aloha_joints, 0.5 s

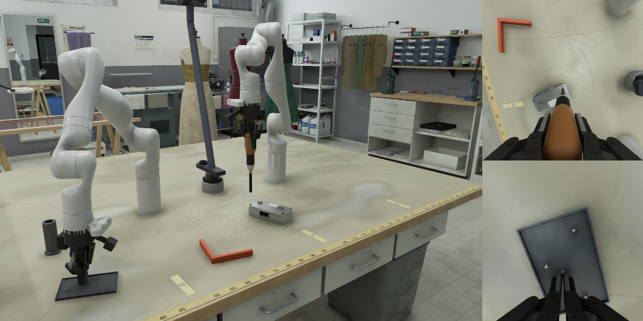R joints -51 48 -16 92 21 43 76, 438 -678 28, -2 -3 -100, 78 -63 0, 2. L joints 62 20 12 85 -3 74 -132, 327 -34 287, 2 0 -100, -99 14 -2, 36. Camera 1424 -866 599, -78 56 -27, 58 81 0
[1.091, 0.356, 0.208, 1.491, -0.058, 1.297, -2.307, 0.42, -0.890, 0.841, -0.275, 1.603, 0.358, 0.747, 1.330, 0.03]

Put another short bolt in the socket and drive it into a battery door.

[1.091, 0.355, 0.208, 1.489, -0.057, 1.300, -2.308, 0.23, -0.893, 0.825, -0.281, 1.600, 0.353, 0.767, 1.334, 0.00]
